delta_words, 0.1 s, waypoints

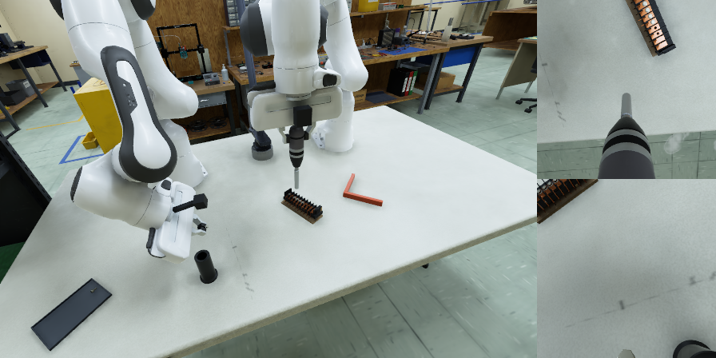R -207 466 444, 64 73 23, 10 22 -97, 3. L 46 262 525, 0 100 0, 97 0 23, 35. Camera 1360, -4 59 81, 100 7 0

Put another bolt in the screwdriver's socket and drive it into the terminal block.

R right 72 up 1 away 23 tipnear 1 ccw 4 tipright 12 close 3 L down 4 cw 1 close 35
